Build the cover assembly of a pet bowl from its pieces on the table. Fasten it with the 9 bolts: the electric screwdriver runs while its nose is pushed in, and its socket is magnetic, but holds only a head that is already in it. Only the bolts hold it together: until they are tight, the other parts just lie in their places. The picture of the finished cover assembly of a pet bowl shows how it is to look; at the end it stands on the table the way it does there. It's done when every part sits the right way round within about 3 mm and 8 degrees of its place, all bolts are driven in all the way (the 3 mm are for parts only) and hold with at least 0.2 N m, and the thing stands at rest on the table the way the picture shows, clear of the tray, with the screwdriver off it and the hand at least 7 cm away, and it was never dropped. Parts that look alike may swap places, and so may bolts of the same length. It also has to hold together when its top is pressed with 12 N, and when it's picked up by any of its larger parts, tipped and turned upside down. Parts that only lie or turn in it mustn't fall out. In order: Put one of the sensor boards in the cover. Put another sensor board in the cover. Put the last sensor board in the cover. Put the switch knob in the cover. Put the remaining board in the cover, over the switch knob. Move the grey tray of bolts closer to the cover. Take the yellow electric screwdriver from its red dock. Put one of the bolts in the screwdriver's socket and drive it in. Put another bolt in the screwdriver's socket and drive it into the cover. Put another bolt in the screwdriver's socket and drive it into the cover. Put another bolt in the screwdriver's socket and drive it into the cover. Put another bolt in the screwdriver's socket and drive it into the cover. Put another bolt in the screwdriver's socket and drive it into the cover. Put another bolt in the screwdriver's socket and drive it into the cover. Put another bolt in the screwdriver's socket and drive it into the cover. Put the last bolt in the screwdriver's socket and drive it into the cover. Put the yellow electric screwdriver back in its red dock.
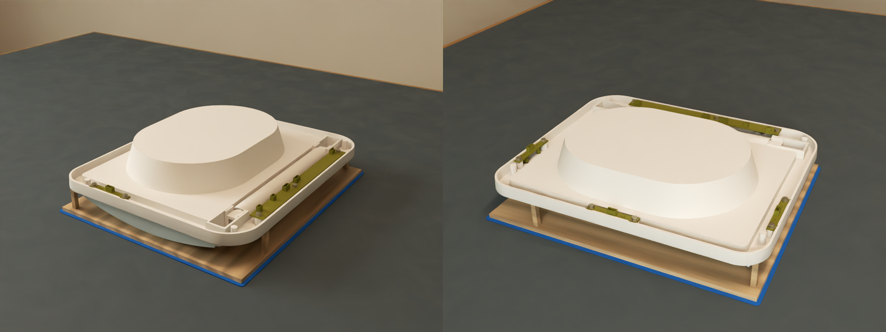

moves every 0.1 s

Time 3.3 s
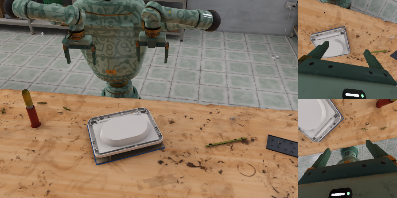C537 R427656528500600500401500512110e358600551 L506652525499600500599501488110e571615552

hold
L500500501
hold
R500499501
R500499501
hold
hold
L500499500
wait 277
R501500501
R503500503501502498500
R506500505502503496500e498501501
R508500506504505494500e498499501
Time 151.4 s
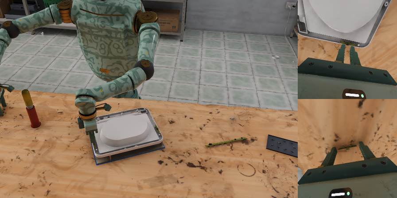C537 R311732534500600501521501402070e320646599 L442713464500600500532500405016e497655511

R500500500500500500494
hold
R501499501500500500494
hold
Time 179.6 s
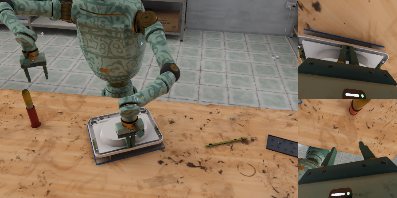C537 R368685538501600499405500468070e324613594 L483719460500600501405500468009e526663518

L500500499
hold
hold
hold
L500500501
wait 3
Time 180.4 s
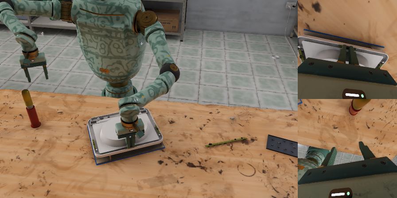C537 R368685538501600499405500468070e324613594 L483719460500600501405500468009e526663518

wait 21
L501500500500500500507
hold
hold
hold
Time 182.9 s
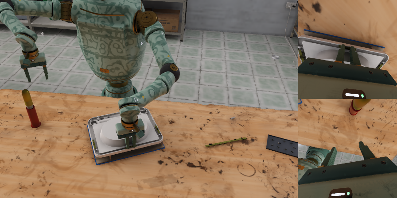C537 R368685538501600499405500468070e324613594 L484720460500600501405500468016e526663518

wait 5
L500498501
L500495501
L500491500
L500488500
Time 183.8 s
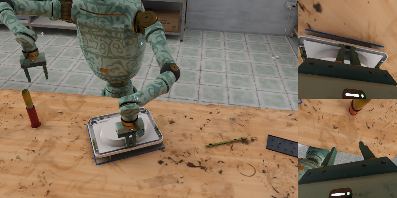C537 R368685538501600499405500468070e324613594 L484718460500600501405500468016e527662518

L500488501
L500490501
L501494500
hold
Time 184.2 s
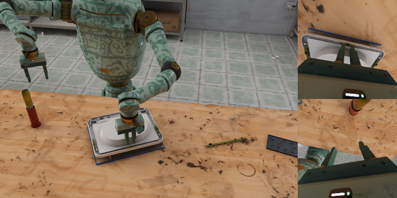C537 R368685538501600499405500468070e324613594 L484714460500600501405500468016e527661517

hold
hold
hold
hold
L500499501
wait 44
L500497501
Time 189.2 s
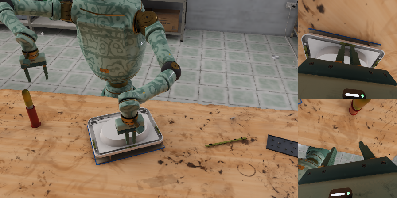C537 R368685538501600499405500468070e324613594 L484714460500600501405500468016e527661517

L500492501500499500500
L500483503500496500500
L501471506500492500500
L502466511500487500500
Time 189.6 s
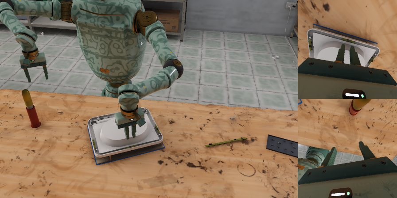C537 R368685538501600499405500468070e324613594 L484704462500600500408500460016e530657517

L505469517500481500500
L506483520500477500500
L506502520501476500500
L504514517501480500500
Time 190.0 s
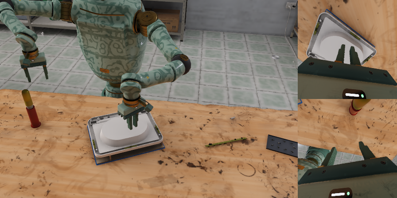C537 R368685538501600499405500468070e324613594 L486700470500600500427500432016e538653519

L503517510501487499500
L502513505501493499500
L500505502500497500500
L500500501
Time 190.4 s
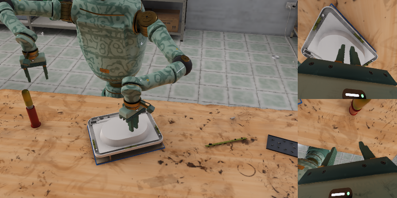C537 R368685538501600499405500468070e324613594 L486705472501600500434501425016e539654521

hold
hold
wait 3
Re498508500 L500499500
Re496515501 Le500495499
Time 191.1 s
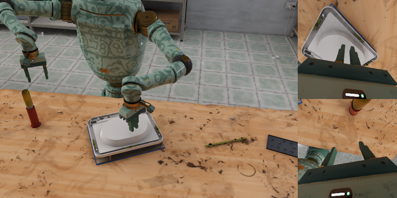C537 R368685538501600499405500468070e324614594 L486704472501600500433501425016e539654521

Re496514501 L499499500
hold
hold
hold
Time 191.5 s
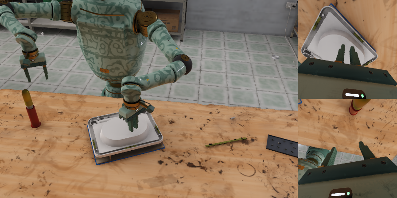C537 R368685538501600499405500468070e323618594 L486704472501600500433501425016e539653520

hold
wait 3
B500501501
B499506503
L501500500 B498514507
